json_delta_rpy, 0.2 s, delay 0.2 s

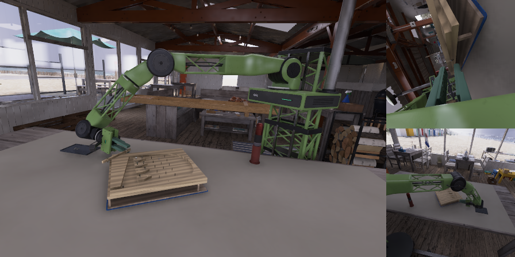R 905 -61 54, -60 77 -21, 13 -17 -98, 17. Base. Camera 1037 752 379, -46 -85 -26, -88 47 5

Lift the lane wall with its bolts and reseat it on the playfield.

{"arm": {"position": {"x": 6.5, "y": -4.6, "z": 7.6}, "rotation": {"roll": -2.6, "pitch": -2.0, "yaw": 0.0}}}
